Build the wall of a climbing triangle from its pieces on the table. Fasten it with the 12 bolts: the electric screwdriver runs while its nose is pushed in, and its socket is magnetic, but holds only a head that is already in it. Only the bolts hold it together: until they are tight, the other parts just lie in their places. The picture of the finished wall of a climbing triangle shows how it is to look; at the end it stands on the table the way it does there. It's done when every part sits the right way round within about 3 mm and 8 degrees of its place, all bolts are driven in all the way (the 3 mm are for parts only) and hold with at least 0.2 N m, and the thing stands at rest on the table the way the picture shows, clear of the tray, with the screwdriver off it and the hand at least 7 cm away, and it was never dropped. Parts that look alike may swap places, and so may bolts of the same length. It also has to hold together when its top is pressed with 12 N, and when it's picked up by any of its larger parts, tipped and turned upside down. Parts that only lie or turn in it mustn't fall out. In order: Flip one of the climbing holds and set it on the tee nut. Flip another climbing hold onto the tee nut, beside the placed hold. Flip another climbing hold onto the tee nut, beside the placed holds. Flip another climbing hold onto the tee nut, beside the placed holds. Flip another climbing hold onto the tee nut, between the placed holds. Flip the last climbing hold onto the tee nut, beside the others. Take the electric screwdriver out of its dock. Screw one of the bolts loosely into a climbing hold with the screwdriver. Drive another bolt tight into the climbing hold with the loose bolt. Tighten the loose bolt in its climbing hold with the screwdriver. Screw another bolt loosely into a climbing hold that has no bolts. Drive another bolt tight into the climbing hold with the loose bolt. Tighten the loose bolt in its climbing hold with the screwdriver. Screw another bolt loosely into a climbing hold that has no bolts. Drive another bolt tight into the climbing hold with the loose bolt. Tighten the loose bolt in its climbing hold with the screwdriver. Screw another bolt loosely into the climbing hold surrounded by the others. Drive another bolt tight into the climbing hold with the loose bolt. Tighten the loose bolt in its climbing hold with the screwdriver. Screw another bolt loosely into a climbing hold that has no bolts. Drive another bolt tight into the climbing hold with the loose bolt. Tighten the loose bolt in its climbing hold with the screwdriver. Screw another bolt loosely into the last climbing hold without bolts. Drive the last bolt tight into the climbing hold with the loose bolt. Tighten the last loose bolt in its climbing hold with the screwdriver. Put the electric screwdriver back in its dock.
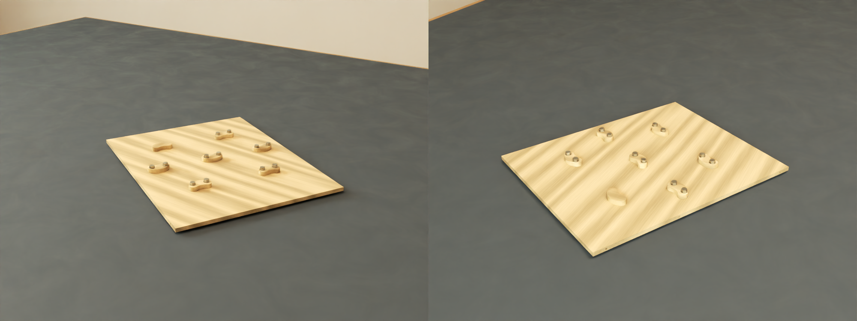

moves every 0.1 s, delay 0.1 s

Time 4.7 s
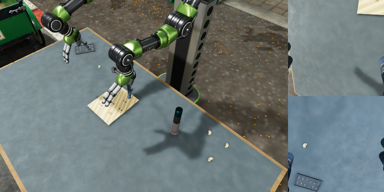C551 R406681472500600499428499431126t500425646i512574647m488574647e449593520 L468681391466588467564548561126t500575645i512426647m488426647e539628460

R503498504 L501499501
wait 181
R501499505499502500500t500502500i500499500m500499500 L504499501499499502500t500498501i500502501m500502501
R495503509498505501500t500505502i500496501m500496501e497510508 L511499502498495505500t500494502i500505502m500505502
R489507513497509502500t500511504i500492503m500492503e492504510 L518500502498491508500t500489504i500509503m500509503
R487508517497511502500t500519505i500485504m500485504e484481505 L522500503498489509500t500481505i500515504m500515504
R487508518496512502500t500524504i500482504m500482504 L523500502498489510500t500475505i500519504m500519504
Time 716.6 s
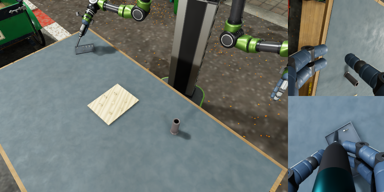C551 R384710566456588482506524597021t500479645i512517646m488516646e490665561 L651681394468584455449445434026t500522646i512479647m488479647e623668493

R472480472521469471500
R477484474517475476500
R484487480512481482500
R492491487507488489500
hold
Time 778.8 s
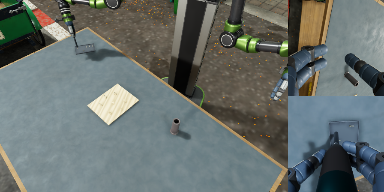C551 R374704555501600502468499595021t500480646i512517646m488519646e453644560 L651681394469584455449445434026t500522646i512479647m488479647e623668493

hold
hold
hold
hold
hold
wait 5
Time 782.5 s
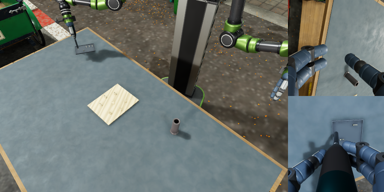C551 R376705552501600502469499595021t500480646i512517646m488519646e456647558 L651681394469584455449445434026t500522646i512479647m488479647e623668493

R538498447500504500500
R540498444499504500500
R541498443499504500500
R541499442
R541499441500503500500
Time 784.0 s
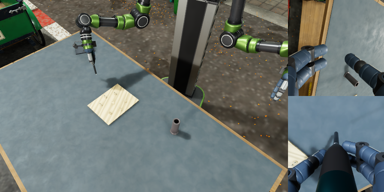C551 R420705484500600502483499599021t500480646i512517646m488519646e493665539 L651682394469584455449445434026t500522646i512479647m488479647e623668493

R540499442499504500500
R541499441
R541500441499503500500
R540499441499503500500
R540499441499504500500
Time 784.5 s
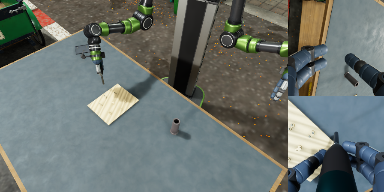C551 R435705461501600501487499599021t500480645i512517646m488519646e497666534 L651682394469584455449445434026t500522646i512479647m488479647e623668493

R539499442499504500500
R537501447499504500500
R533502453
R526503465499502500500
R518504476
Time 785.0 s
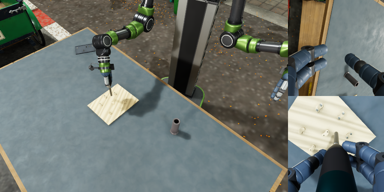C551 R449706439501600501492499600021t500480645i512517646m488519646e498664526 L651682394469584455449445433026t500522646i512479647m488479647e623668493

R510503486
hold
hold
hold
hold
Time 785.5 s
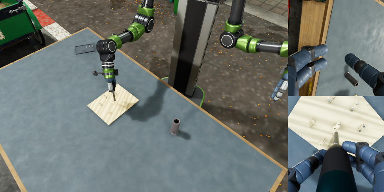C551 R454708432501600501493499600021t500480645i512517646m488519646e498663523 L651682394468584455449445434026t500522646i512479647m488479647e623668493

hold
hold
hold
hold
hold
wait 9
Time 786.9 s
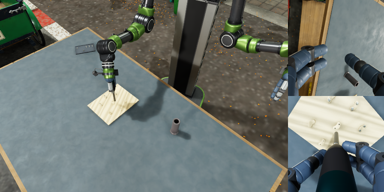C551 R454708432501600501493499600021t500480645i512517646m488519646e498663523 L651682394468584455449445434026t500522646i512479647m488479647e623668493

hold
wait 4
R499499501
R497501500
R496502499
R495503499
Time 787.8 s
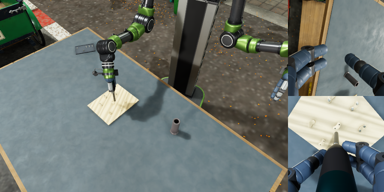C551 R454708432501600501493499600021t500480645i512517646m488519646e498663523 L651682394468584455449445434026t500522646i512479647m488479647e623668493

R495502499
R496502500
R497501500
R498501500
R500500500
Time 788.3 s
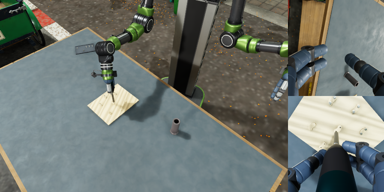C551 R452710431501600501493499600021t500480645i512517646m488519646e497663522 L651682394468584455449445434026t500522646i512479647m488479647e623668493

R501500501
R501499503
R500499503
R499498502
R499498500
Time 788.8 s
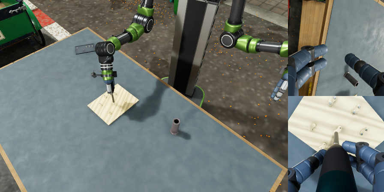C551 R452710432501600501493500600021t500480645i512517646m488519646e497663522 L651682394468584455449445434026t500522646i512479647m488479647e623668493

R500498499
R502499500
R502499502
R500499503
R498499502
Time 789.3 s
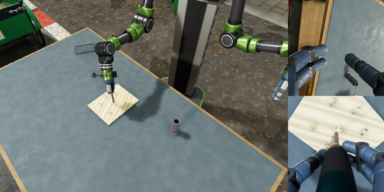C551 R452710431501600501493499600021t500480645i512517646m488519646e497663522 L651682394468584455449445434026t500522646i512479647m488479647e623668493

R498499500
R500499499
R502499499
R502500501
R501500502
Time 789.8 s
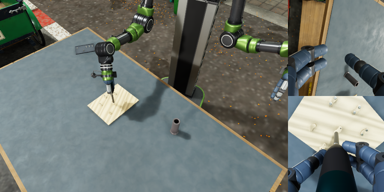C551 R452710431501600501493500600021t500480645i512517646m488519646e497663521 L651682394468584455449445434026t500522646i512479647m488479647e623668493

R500500503
hold
hold
hold
hold
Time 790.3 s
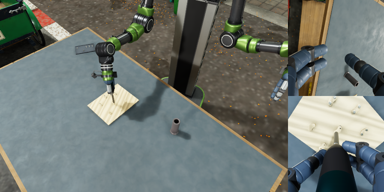C551 R452711431501600501493499600021t500480645i512517646m488519646e497663522 L651682394468584455449445434026t500522646i512479647m488479647e623668493

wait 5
R499499501
R498500500
R499501500
hold
R501500501
R501499502
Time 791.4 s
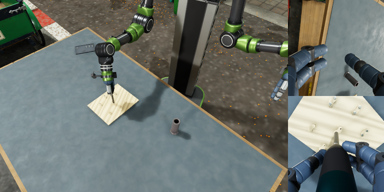C551 R452712431501600501493499600021t500480645i512517646m488519646e497663522 L651682394468584455449445434026t500522646i512479647m488479647e623668493

R500499502
R499499501
R499499500
R501499500
R501499501
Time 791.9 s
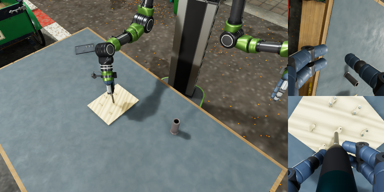C551 R452712431501600501493500600021t500480645i512517646m488519646e497663522 L651682394468584455449445434026t500522646i512479647m488479647e623668493

R501500503
R499500504
R497500502
R498500500m500482493
R500500498
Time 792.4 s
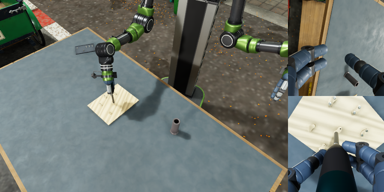C551 R452712432501600500493500600021t500480645i512517646m488519646e497663522 L651682394468584455449445434026t500522646i512479647m488479647e623668493

R502500500
R502499503
R501499504
R500499502
hold
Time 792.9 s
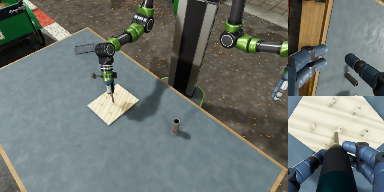C551 R452712431500600500493500600021t500480645i512517646m488519646e497663522 L651682394468584455449445434026t500522646i512479647m488479647e623668493

hold
hold
hold
hold
hold
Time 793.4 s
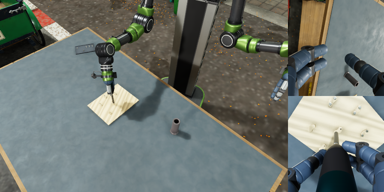C551 R452712431500600500493500600021t500480645i512517646m488519646e497663522 L651682394468584455449445434026t500522646i512479647m488479647e623668493

R500499501
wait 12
R500501501
R500503502
R500505502
R500506502
R500506502
hold
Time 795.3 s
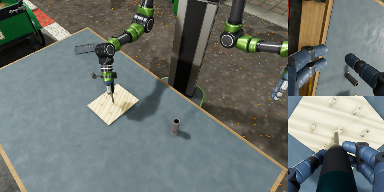C551 R452712431500600500493500600020t500480645i512517646m488519646e497663522 L652682394468584455449445434026t500522646i512479647m488479647e623668493

R500505501
hold
hold
R501504502
Rt500521491
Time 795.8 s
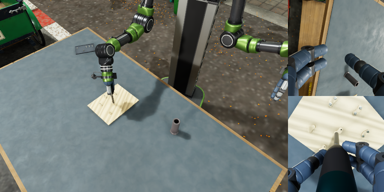C551 R451713431500600500493500600020t500481645i512517646m488519646e497662521 L651682394468584455449445434026t500522646i512479647m488479647e623668493

hold
R501504502
hold
hold
hold
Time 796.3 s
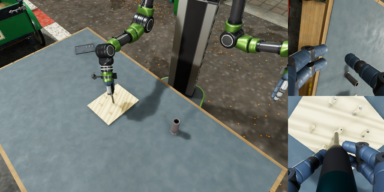C551 R452713431500600500493500600020t500481645i512517646m488519646e497663522 L651682394468584455449445434026t500522646i512479647m488479647e623668493

hold
hold
hold
hold
R501502502
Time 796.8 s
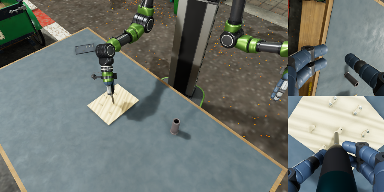C551 R452713431500600500493500600020t500481645i512517646m488519646e497663522 L651682394468584455449445434026t500522646i512479647m488479647e623668493

R501500502
R501499502
hold
hold
hold
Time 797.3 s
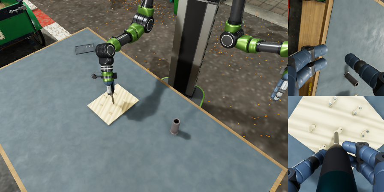C551 R452713431500600500493500600020t500480645i512517646m488519646e497663522 L651682394468584455449445434026t500522646i512479647m488479647e623668493

hold
hold
hold
hold
hold
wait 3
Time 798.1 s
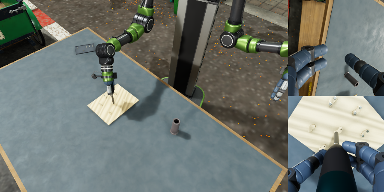C551 R452712431500600500493500600020t500480645i512517646m488519646e497663522 L651682394468584455449445434026t500522646i512479647m488479647e623668493

hold
hold
hold
hold
hold
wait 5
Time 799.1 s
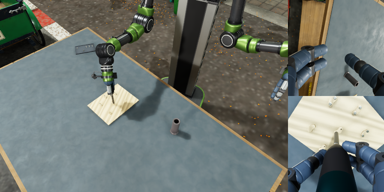C551 R452712431500600500493500600020t500480645i512517646m488519646e497663522 L651682394468584455449445434026t500522646i512479647m488479647e623668493

hold
R500501503499500500500
R502501509493500501500
R505502517485500504500
R508504528476500506500
R511506535469500508500
R510506536468500508500
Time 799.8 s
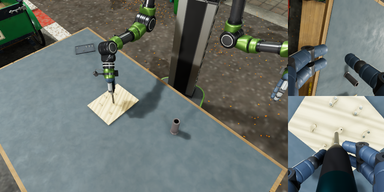C551 R453713435497599489493511599020t500481645i512517646m488519646e502666530 L651682394468584455449445434026t500522646i512479647m488479647e623668493

R509504532472501507500
R505497523480501505500
R502490515
R496486513495502501500
R491488517500503499500
